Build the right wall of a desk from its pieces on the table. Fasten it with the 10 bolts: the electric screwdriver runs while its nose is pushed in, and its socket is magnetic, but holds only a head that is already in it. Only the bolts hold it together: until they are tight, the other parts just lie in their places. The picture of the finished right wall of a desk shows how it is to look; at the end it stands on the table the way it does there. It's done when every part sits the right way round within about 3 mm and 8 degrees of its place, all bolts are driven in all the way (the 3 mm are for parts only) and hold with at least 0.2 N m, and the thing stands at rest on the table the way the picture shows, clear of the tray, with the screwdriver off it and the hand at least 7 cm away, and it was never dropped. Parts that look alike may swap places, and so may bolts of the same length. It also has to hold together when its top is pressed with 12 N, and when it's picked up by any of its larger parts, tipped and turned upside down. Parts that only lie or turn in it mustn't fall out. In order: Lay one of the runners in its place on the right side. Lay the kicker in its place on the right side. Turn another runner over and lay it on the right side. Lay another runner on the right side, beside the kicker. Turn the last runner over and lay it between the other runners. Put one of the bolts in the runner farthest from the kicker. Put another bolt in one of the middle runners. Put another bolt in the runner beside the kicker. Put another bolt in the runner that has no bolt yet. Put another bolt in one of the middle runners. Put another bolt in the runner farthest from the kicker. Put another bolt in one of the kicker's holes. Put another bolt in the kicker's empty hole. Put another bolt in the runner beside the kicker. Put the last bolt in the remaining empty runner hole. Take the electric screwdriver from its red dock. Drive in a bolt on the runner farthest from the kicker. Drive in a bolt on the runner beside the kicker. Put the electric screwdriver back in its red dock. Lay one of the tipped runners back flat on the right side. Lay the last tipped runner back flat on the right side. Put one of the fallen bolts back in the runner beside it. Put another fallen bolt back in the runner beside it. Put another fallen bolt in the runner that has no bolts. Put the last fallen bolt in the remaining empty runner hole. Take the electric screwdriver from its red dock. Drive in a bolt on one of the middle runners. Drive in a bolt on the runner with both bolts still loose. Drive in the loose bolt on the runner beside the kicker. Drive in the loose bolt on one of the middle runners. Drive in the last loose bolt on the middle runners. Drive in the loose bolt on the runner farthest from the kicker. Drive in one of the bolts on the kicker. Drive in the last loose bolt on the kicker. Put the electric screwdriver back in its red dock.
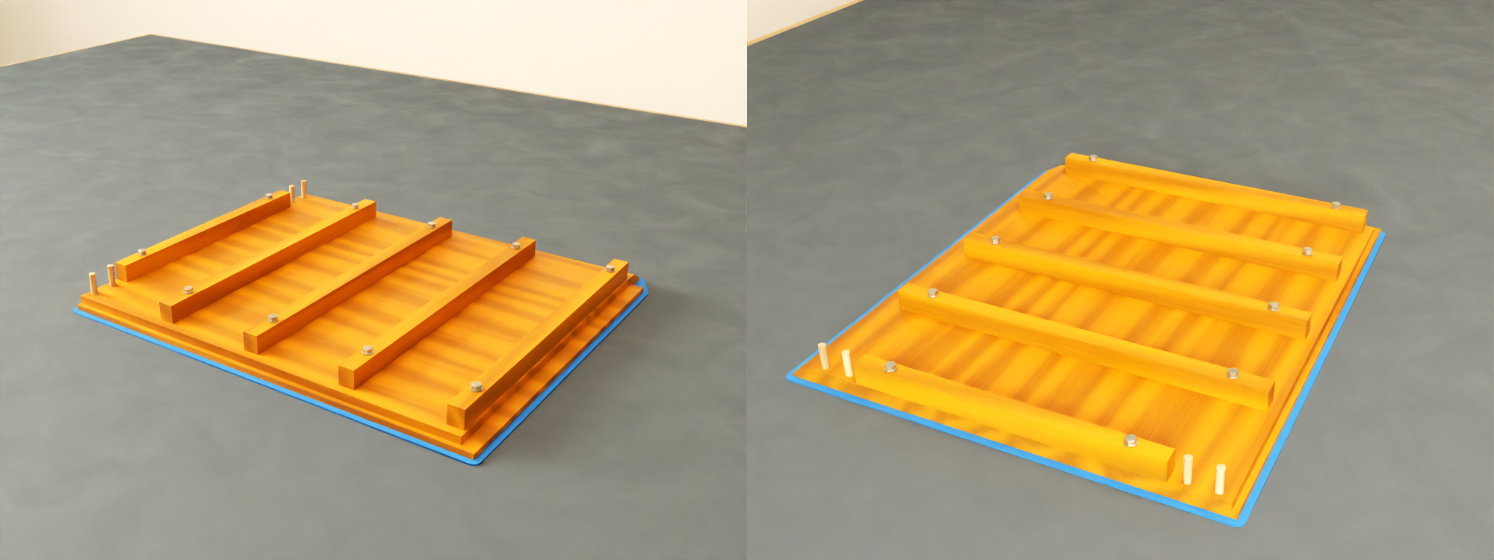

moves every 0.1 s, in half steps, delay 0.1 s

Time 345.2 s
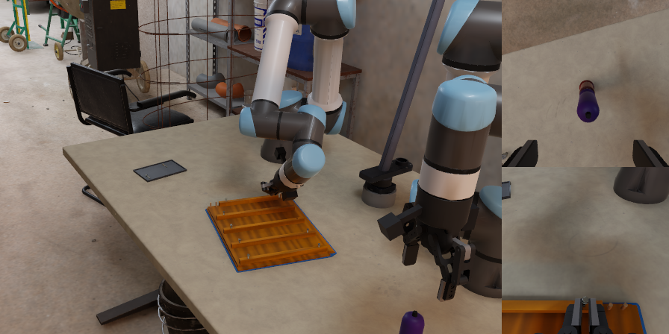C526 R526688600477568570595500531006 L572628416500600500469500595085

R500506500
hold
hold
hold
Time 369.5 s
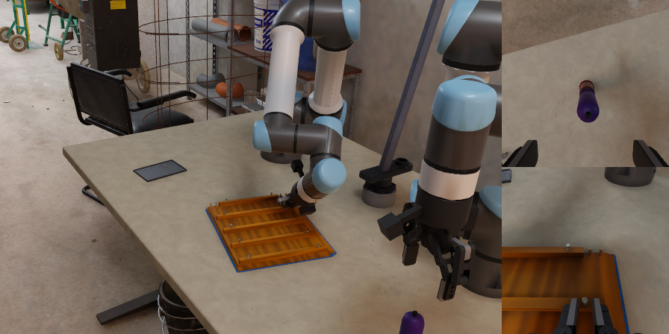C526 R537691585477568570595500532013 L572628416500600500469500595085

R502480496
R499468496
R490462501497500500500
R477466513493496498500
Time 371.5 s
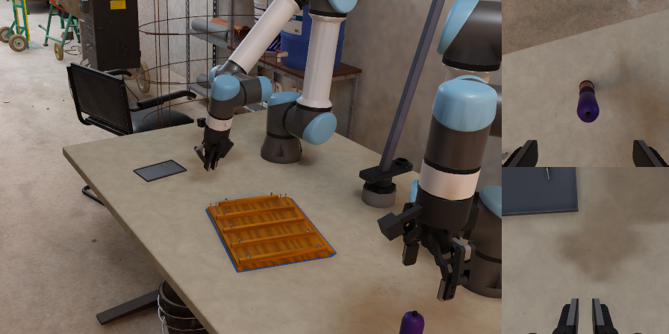C526 R475682629486596522582499557013 L572628416499600500469500595085

R422500556486488491500
R419498556485490489500
R417500557485490489500
R424502556487490488500
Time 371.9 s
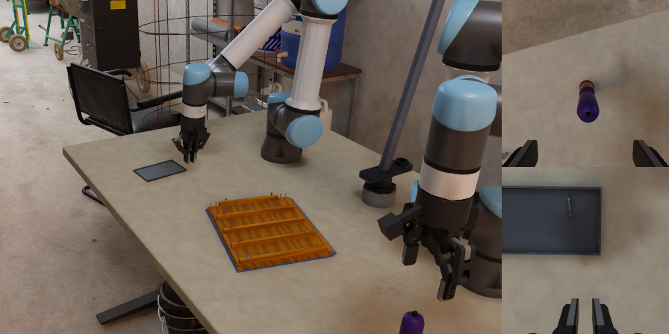C526 R458682641493599509577500564013 L572628416499600500469500595085

R436506549489490491500
R451510538492492494500
R464514526493496495500
R482514513497498497500
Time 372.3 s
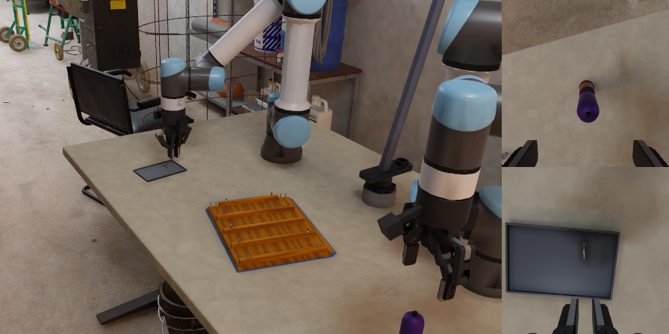C526 R445683651499600501573500569013 L572628416499600500469500595085

R493510504
R497504500
R500502500
hold
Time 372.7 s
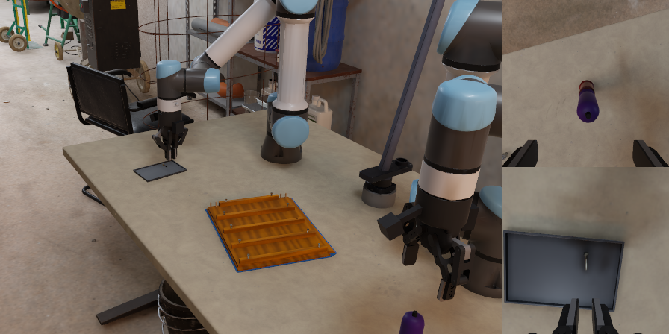C526 R444685652500600500572500569013 L572628416500600500469500595085

hold
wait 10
R499502501499500499500
R497502503493500495500
R495506507488500489500
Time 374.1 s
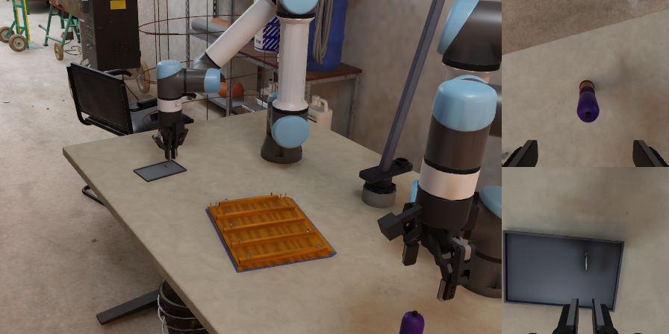C526 R444686652501600500572500569013 L572628416500600500469500595085

R491510511483500483500
R488512513479500479500
R485512516477500477500
R485514516476500476500
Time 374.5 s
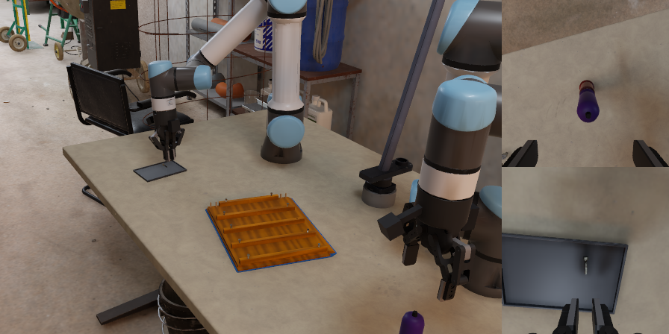C526 R442687654511599488572500569013 L572628416499600500469500595085

R486514518476500476500
R486512518476500476500
R485512516476500476500
R485512513477500477500
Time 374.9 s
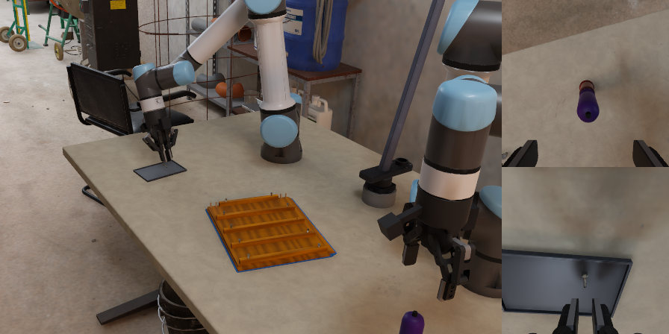C526 R439690657528591470572500569013 L572628416499600500469500595085

R488514513480500480500
R492514509485500486500
R496514504491500492500
R497510503
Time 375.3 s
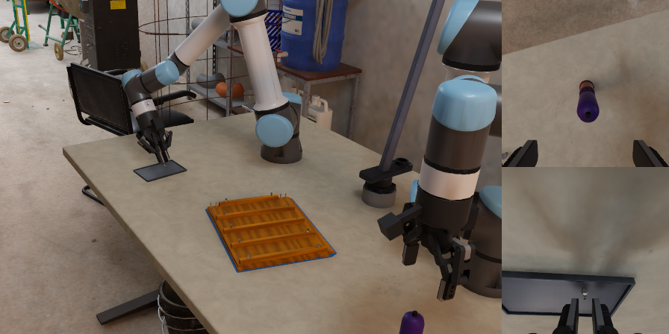C526 R436693660541581458572500569013 L572628416499600500469500595085

R499508501
R500504500
hold
R500502500500500500487
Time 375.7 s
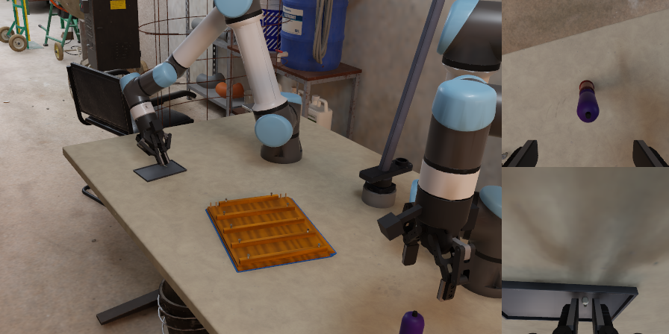C526 R436695660542580456572500569013 L572628416500600500469500595085

hold
hold
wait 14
R501498499
R500490497
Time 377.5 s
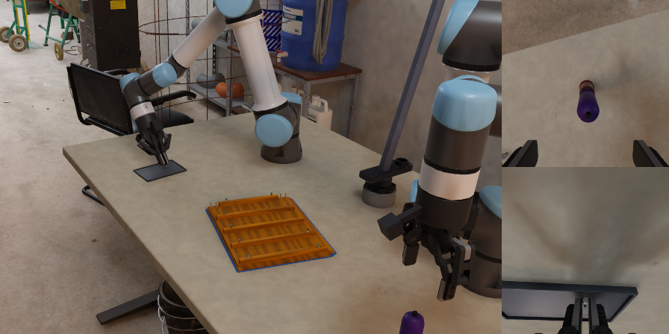C526 R436695660542580456572500569006 L572628416500600500469500595085

R500480497
R501466499501500501500
R509460492504502502500
R521458481507502505500
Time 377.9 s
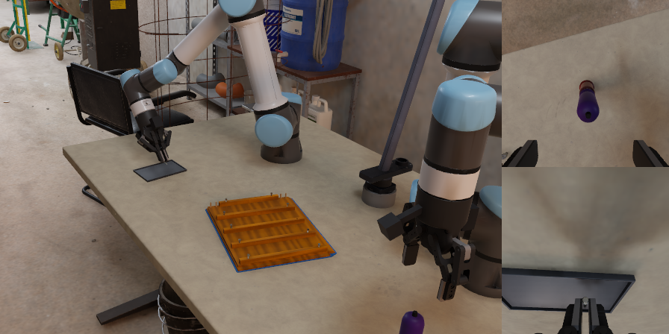C526 R436690660541580456572500569006 L572628416500600500469500595085

R537468467511504509500
R554478452515506514500
R566486444519508518500
R570490443520508520500
